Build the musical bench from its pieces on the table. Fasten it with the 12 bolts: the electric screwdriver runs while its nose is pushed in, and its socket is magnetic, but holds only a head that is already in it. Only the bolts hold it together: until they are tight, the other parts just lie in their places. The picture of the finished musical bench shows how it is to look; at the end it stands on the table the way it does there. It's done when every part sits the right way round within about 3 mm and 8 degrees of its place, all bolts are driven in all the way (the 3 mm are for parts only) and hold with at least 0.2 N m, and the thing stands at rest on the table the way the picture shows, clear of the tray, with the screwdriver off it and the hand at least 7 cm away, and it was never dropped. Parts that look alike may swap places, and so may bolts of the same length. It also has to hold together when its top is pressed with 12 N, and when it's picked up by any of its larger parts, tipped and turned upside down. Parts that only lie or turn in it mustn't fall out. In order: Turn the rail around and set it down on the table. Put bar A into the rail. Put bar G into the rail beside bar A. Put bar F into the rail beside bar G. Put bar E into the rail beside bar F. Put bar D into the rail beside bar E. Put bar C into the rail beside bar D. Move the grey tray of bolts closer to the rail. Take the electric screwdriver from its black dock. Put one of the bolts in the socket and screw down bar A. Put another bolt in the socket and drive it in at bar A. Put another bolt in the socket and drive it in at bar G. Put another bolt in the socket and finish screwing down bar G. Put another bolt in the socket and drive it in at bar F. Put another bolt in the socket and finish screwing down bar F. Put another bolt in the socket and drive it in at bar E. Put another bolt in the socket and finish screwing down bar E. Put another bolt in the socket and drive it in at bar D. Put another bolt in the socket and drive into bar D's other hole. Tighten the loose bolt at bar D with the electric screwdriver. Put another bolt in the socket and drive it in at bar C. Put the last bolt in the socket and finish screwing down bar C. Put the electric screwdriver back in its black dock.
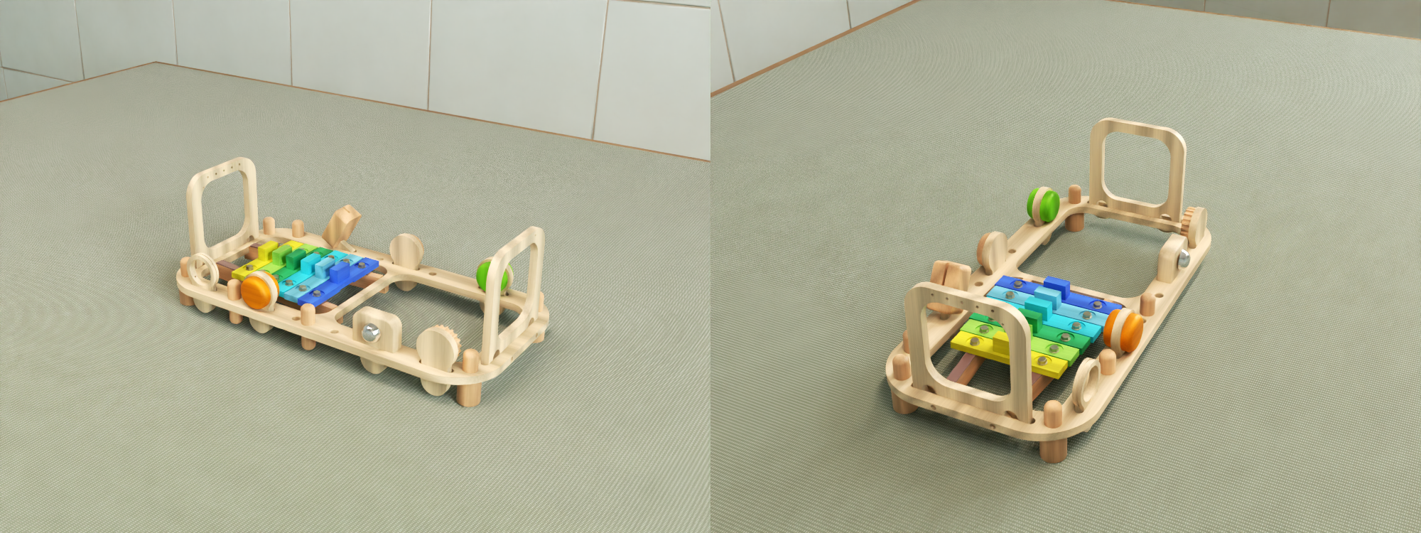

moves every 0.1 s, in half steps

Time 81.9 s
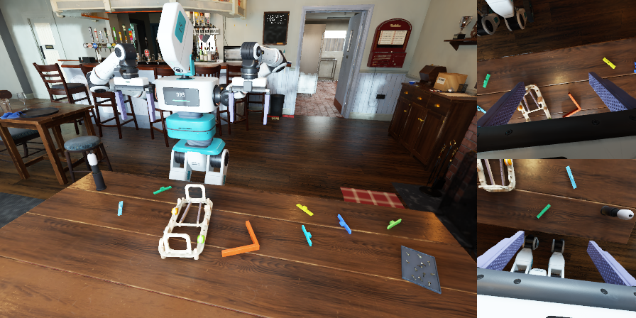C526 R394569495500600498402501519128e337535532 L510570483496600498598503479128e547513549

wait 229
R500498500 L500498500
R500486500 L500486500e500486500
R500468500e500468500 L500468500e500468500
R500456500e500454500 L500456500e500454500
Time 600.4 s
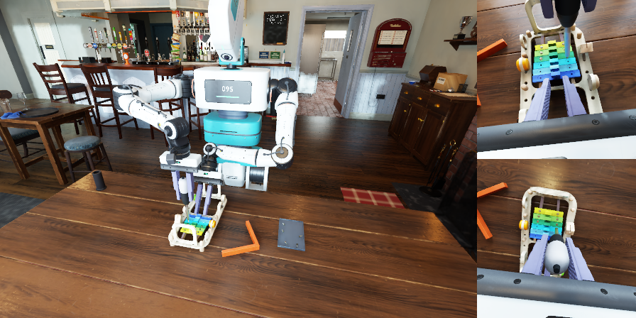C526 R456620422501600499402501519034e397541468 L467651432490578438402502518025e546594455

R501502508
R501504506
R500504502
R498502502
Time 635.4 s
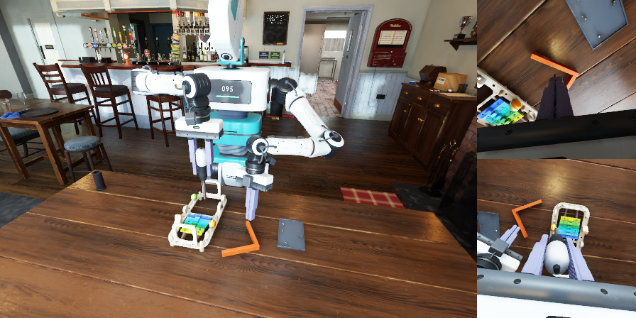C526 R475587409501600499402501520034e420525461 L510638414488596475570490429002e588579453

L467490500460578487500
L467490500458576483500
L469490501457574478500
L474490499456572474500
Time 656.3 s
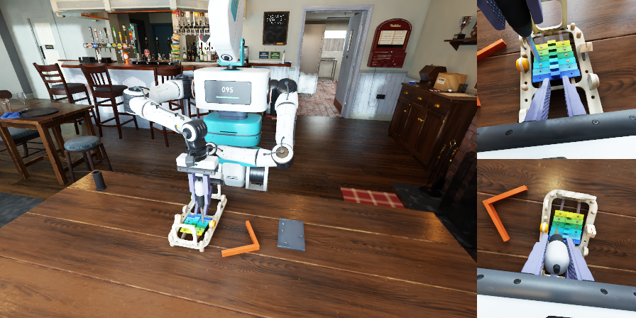C526 R470621419501600499402501519034e409542463 L467651432490578438402502519025e546593454

R499490496 Le501498506
hold
hold
hold
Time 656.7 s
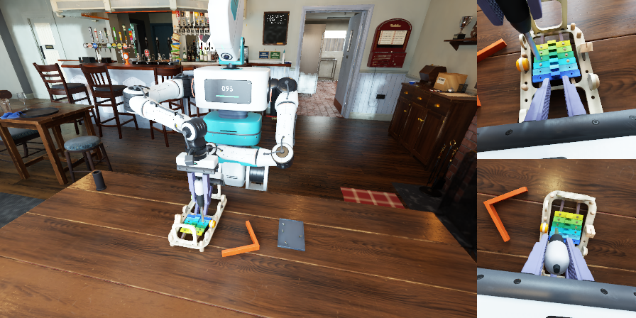C526 R470620419501600499402501519034e409541463 L467651432490578438402502519025e546593455

hold
hold
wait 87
R500488500 L502498500
R498470498 L502486502
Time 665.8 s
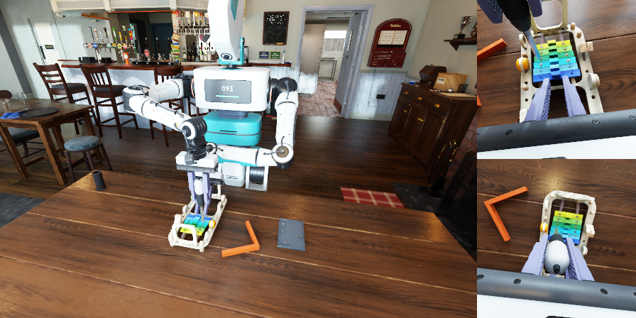C526 R470618418501600499402501519034e409541463 L467650432490578439402502519025e546593455

R498454498 L506474503
R500444500e500466502 L518472503
R503440496 L539476497e535492488
R505438493 L565480489
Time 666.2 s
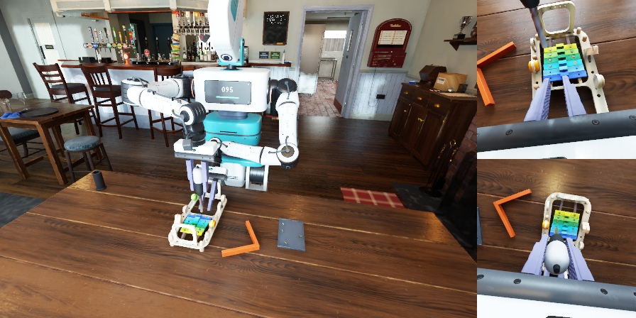C526 R470606418501600498402501520034e409534463 L474644432490578439402502519025e550592452

R508438487 L586488487500500500503
R511442484 L598498485
R512444478 L600500483500498500495
R515446474 L600500483
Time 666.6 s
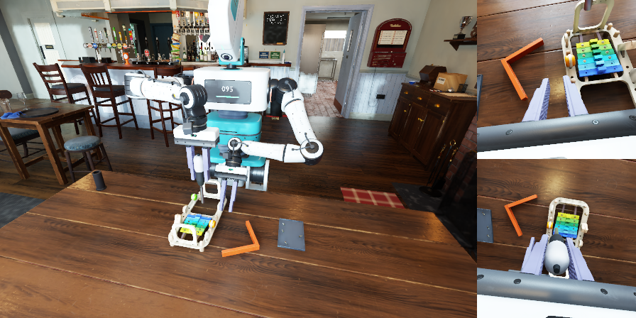C526 R472593414501600499402501519034e413528462 L495643428489578439402502519028e572587452

R514452476 L600500483502498498489
R516462480 L604502484506496499500
R510474488 L608506488522488504500
R503488494 L606508496541476507500
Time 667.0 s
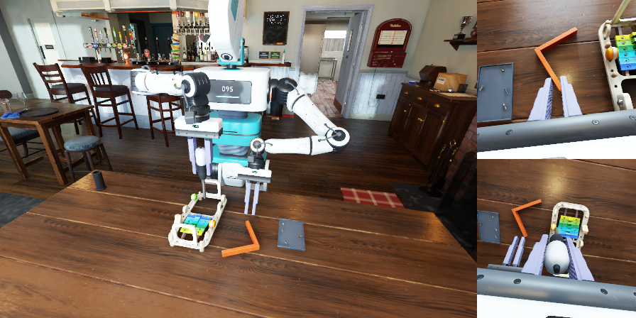C526 R475586410501600499402501519034e419525461 L519645426492585448401498512017e596577457

L606508500556466506496
L606508500562460503500
L602510499561458500500
L596516498553462497500
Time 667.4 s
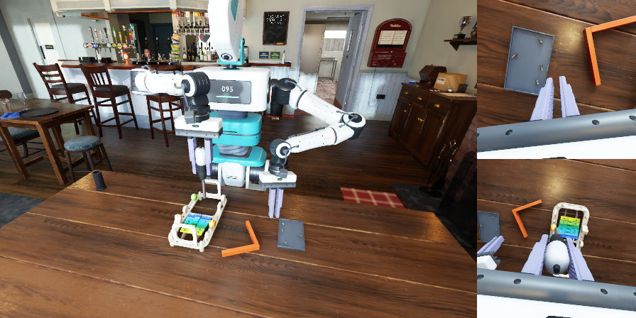C526 R475586410501600499402501519034e419525461 L542647427500599489402498480013e610564462

L577524501539472497500
L551530501521486498500
L529524499507494497503
L512512500
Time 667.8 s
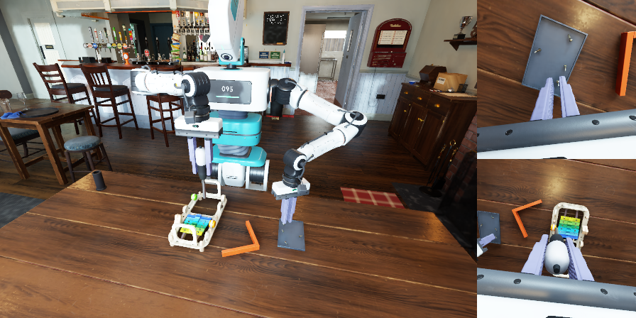C526 R475586410501600499402501519034e419525461 L552652427502600504405503470013e612563464

hold
hold
L500500500500500500495
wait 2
L500500502500500500505
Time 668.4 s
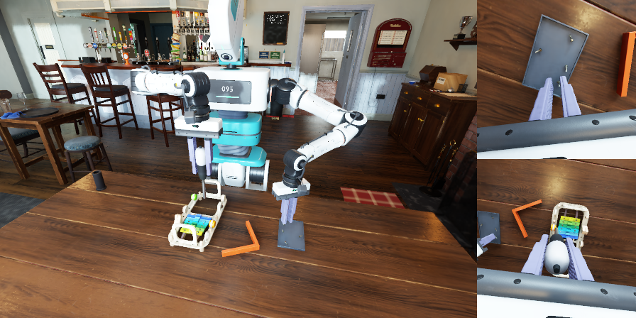C526 R475586410501600499402501519034e419525461 L552652427502600503405503470016e612563464

hold
L500500500
hold
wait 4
L498510500
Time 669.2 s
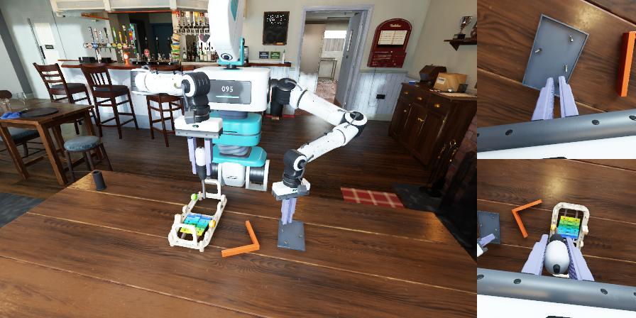C526 R475586410501600499402501519034e419525461 L552652427502600504405503470011e612563464

L498524500500502500500
L498528500
L498522500
L500514500
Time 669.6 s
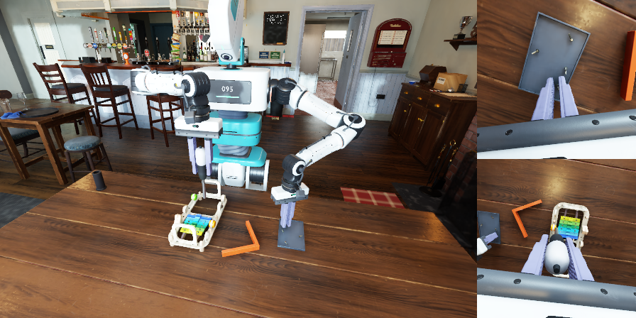C526 R475586410501600499402501519034e419525461 L552657427502600504404503471011e610565464

L500510500
L500506500
L500504500
L500504498
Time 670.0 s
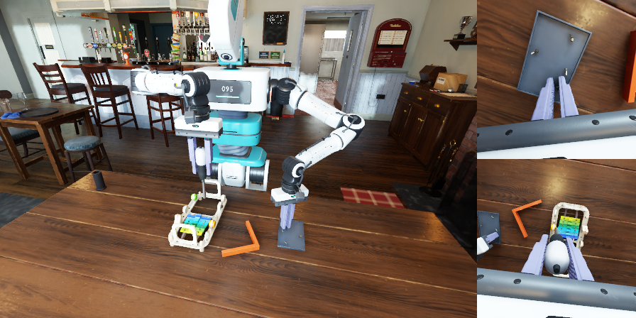C526 R475586410501600499402501519034e419525461 L552658427502600504404503471011e610566464

hold
hold
hold
hold
L500504498500500500497
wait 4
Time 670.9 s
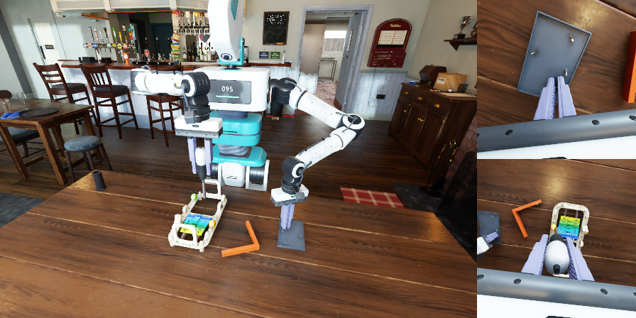C526 R475586410501600499402501519034e419525461 L552658427502600504404503471007e610566463

L500504500500500500497
hold
hold
L500504500500500500508
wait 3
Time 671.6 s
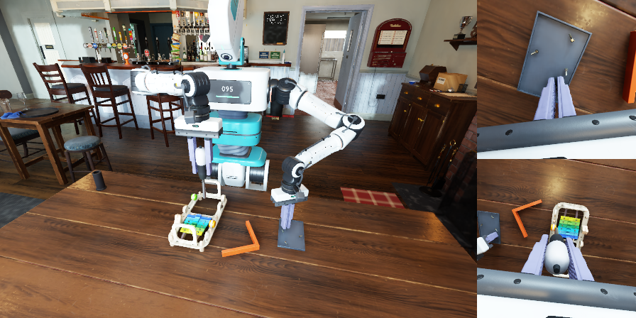C526 R475586410501600499402501519034e419525461 L552658427502600503404503471006e610566463

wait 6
L500502500
L500494500
L502484498
L509484495
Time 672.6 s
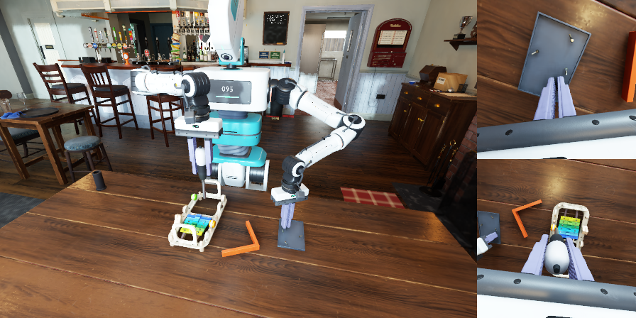C526 R475586410501600499402501519034e419525461 L552657427502600503404503471007e610565464

L516494493
L513504494
L505510497
L500510500
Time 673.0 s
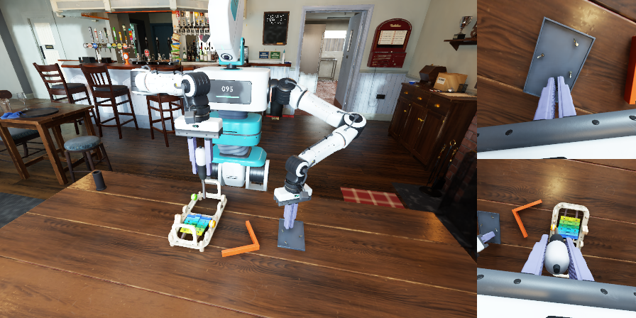C526 R475586410501600499402501519034e419525461 L554657425502600504404503471007e611565464

L500508500
hold
L500504502
L500502502
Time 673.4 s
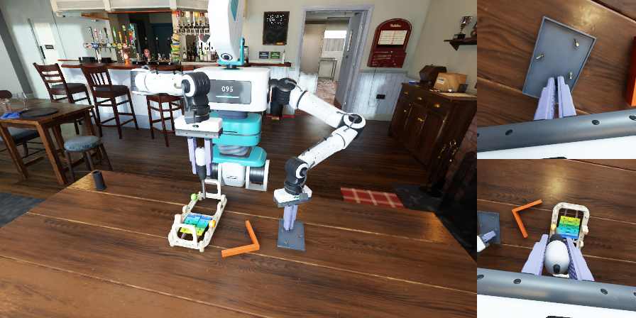C526 R475586410501600499402501519034e419525461 L554658426502600504404503471007e611565464

hold
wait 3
L500500500500500500514
L500500500500500500506
hold
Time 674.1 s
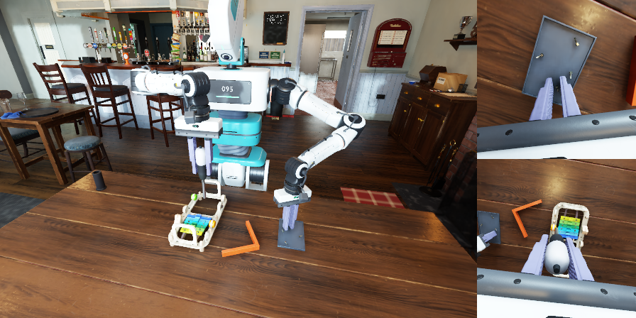C526 R475586410501600499402501519034e419525461 L554658426502600504404503471015e611565464

hold
hold
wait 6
L500498500
L500490500
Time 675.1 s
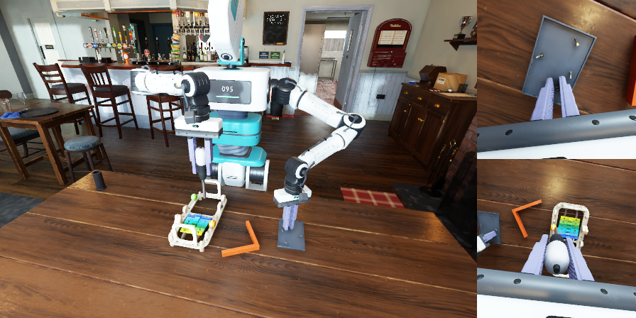C526 R475586410501600499402501519034e419525461 L554658426502600504404503471013e611565464

L499482504500500500497
L496484511
L493490519500500500496
L492496523e506492503
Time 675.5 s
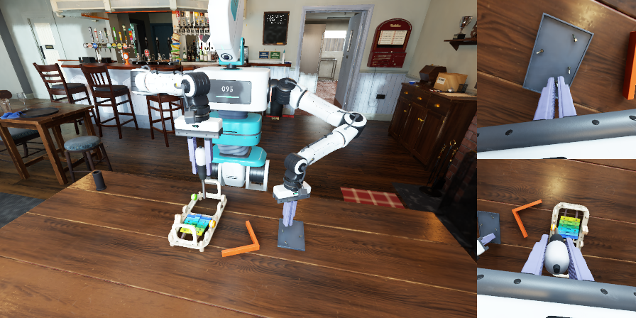C526 R475586410501600499402501519034e419525461 L553655428502600503404503471007e612564465

L494500521
L498500512
L499500504
hold
hold
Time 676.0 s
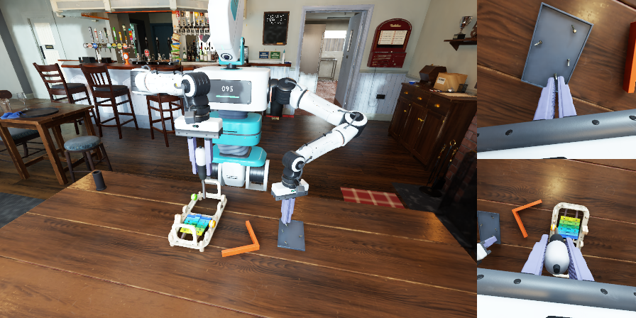C526 R475586410501600499402501519034e419525461 L552655431502600504404503471007e612563465

hold
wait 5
L500504500500496500500
L498510502500492500500
L498512502500492500500
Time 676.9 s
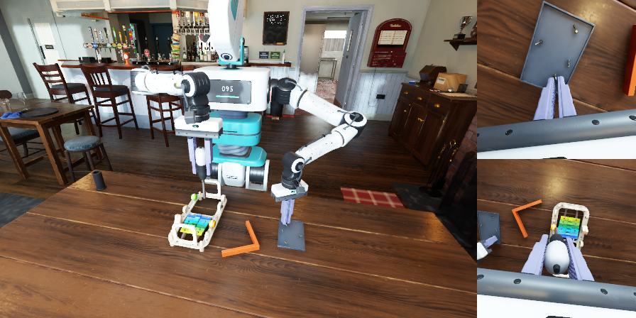C526 R475586410501600499402501519034e419525461 L552656431502600504406503467007e612564465

L498512500
L500510500
hold
L502504502
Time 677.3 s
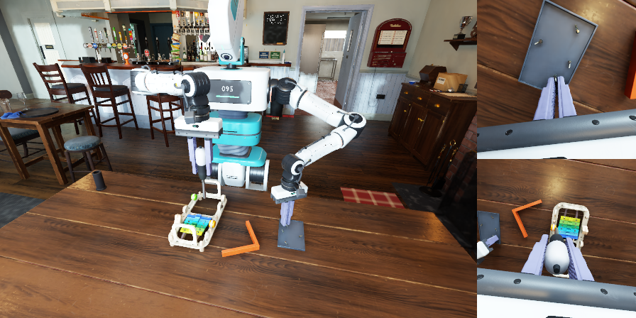C526 R475586410501600499402501519034e419525461 L552658431502600504406503466007e612565465

hold
L500502500
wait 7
L500502500500500500493
hold
hold
hold
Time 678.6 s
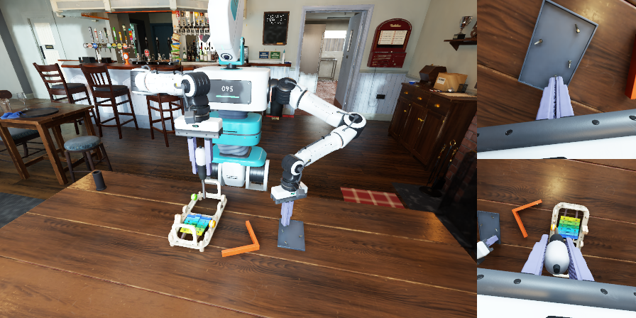C526 R475586410501600499402501519034e419525461 L552658431502600504406503466002e612565465

L500502500
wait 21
L496494499
L490476500
L474454498
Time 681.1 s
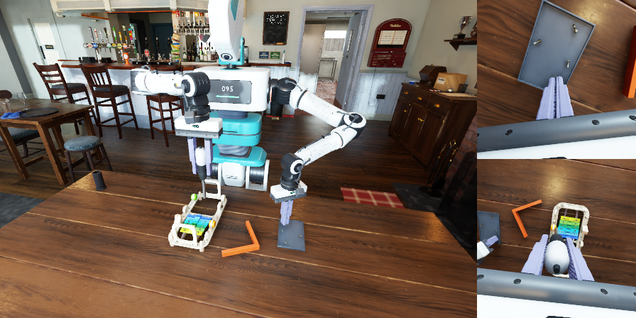C526 R475586410501600499402501519034e419525461 L551656431502600504406503467002e611564464

L458438497
L440438496500500500500
L423454497
L412470495
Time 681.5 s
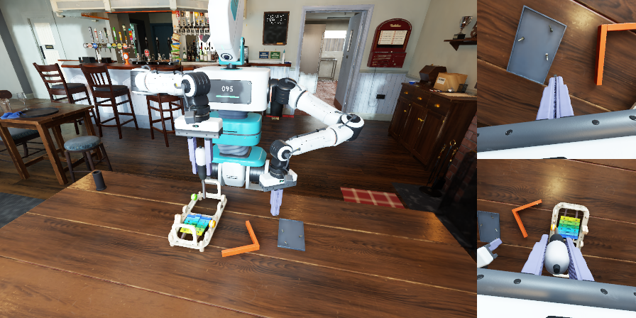C526 R475586410501600499402501519034e419525461 L538644430502600503406503466002e605564457

L408478494
L407482496
L405482496498500502500e422506456
L410482492485506505500
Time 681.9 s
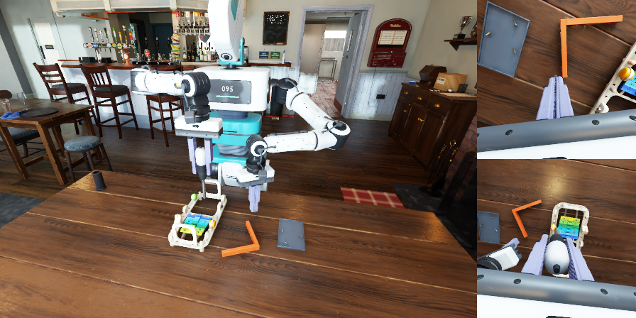C526 R475586410501600499402501519034e419525461 L517639429502600503406503466002e587568447

L424486483459520511500
L437488477436530515500
L449484479425534513500
L455478480421534509500
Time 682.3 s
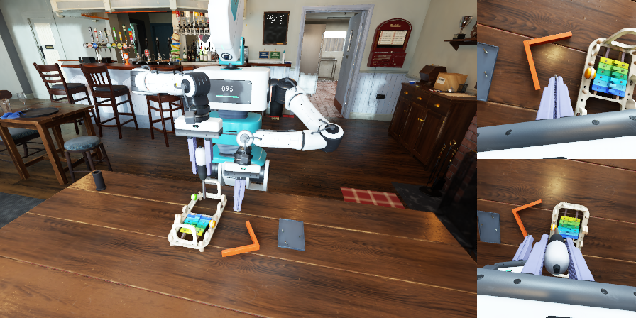C526 R475586410501600499402501519034e419525461 L502637424490592462402485489002e584570446

L456476482422532505500
L454476484421528500500
L454472484417522498500
R501502504 L450468485419518496500
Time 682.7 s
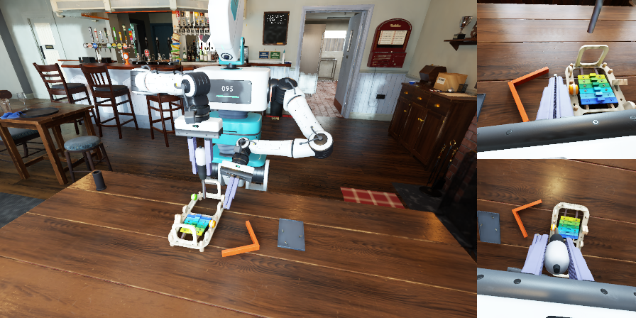C526 R475586410501600499402501519034e419525461 L492631418477555420403487520002e577579448

R502508511 L443466490430514494500
R502514514 L441470492446508495500
R501518516 L448478495472504497500e442512496
R503518517 L464488498
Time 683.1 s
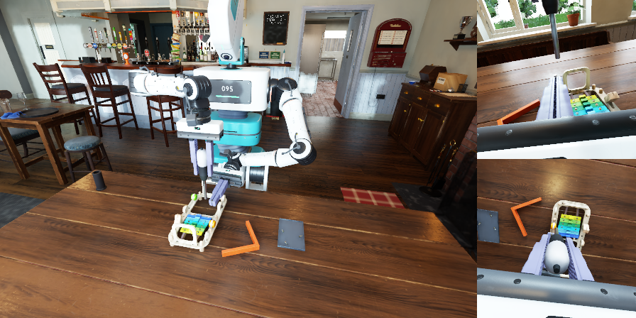C526 R475589413501600498402501519034e417526462 L480624416471520406404500529002e562585449

R505516515 L484494497
R504510513
R501504508
R500500502
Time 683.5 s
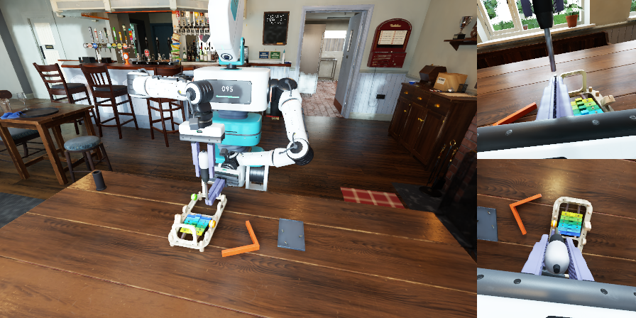C526 R476592415501600499402501519034e416528462 L478623415471520406404500529002e560585448

hold
hold
hold
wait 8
R501498504500508500500
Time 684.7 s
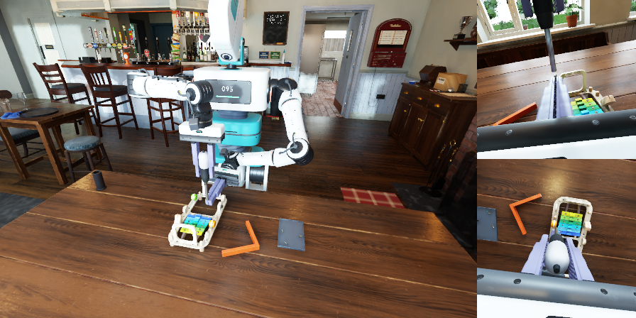C526 R476592415501600499402501519034e416528462 L478623415471520406404500529002e560585448

R501498508500524500500
R500498510500532500500e493490503
R500498510500532500500
R501498508500522500500
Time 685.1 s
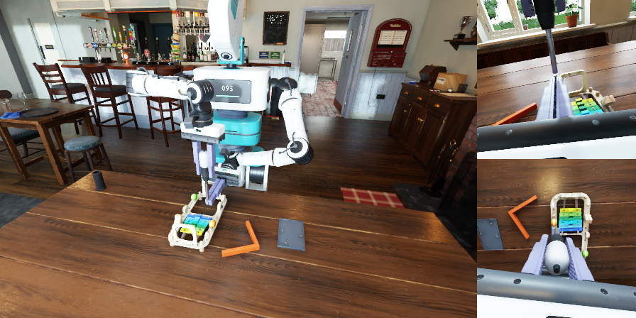C526 R476592417501600498408501540034e415526462 L478623415471520406404500529002e560585448

R501502504500510500500
hold
R500502500
hold
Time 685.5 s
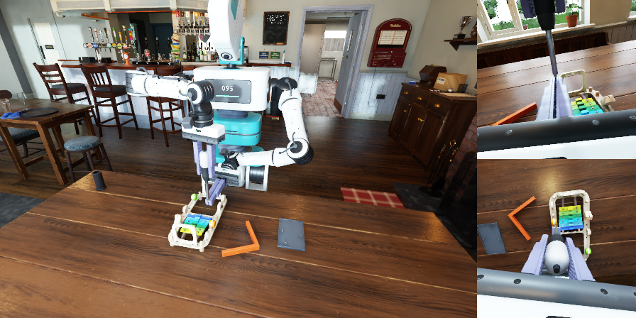C526 R476593417500600498410501544034e415527462 L478623415471521406404500529002e560585448

R500500500
R500502500
hold
R502500502
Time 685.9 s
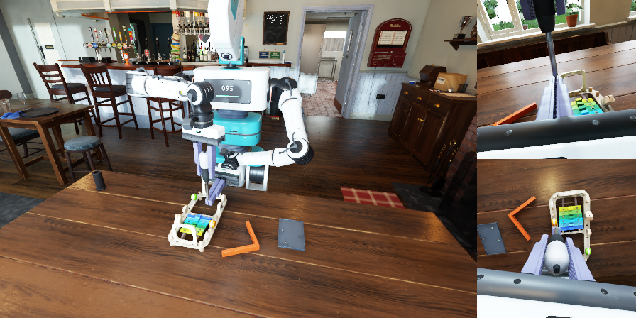C526 R476593417501600498410501544034e414527462 L478623415471521406404500530002e560585448

hold
R500500500
hold
hold
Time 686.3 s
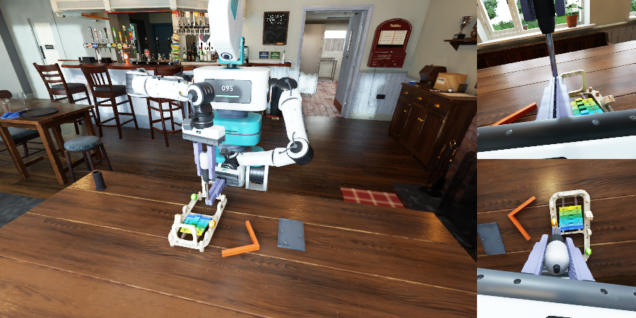C526 R476594417501600498410501544034e415527462 L478623415471520406404500529002e560585448

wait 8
R500496500 L500500500500500500523
R500494500
hold
hold
hold
hold
